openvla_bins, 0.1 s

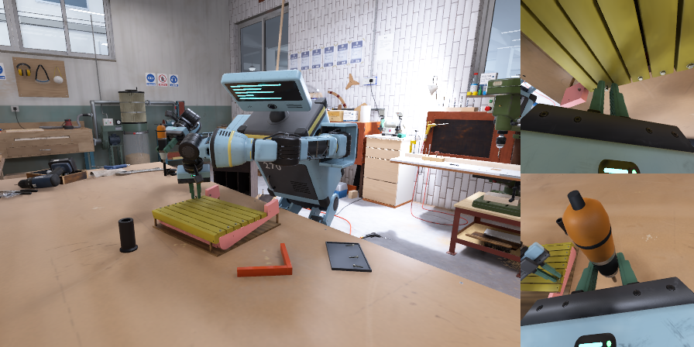R -402 -100 1217, -41 71 -57, -87 -10 49, 35. L -238 78 1094, -6 80 59, -98 5 -17, 11. Base. Camera 1153, 0 -98 -22

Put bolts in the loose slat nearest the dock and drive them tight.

128 128 128 128 128 128 0 128 128 128 128 128 128 26 128 128 128
